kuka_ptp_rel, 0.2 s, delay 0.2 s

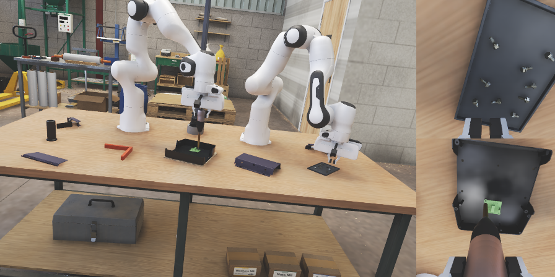R joints 32 4 19 135 -1 42 65, 382 31 204, 0 0 -100, -23 -97 0, 37. L joints -40 21 -4 143 7 18 101, 383 687 44, -1 -3 -100, -46 -89 3, 8. Camera 1781 46 527, -95 2 -30, -1 99 10

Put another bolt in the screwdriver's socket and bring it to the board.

R: GRIP(27.1)
L: PTP_REL {A1 -0.06, A2 0.25, A3 0.05, A4 -0.11, A5 0.06, A6 -0.13, A7 -0.07}
L: GRIP(8.8)
